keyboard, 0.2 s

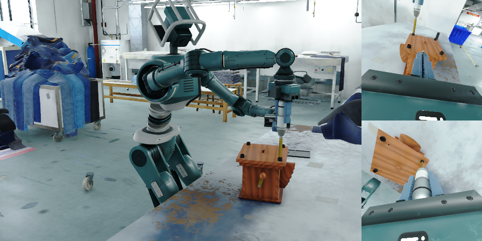R 344 308 1260, 1 100 0, 43 -1 -90, 31. L 389 417 1532, -33 9 -94, -94 0 33, 2. Base. Camera 623, 0 24 97, 100 2 0

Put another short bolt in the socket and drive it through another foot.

R> s1 x31 L> z3
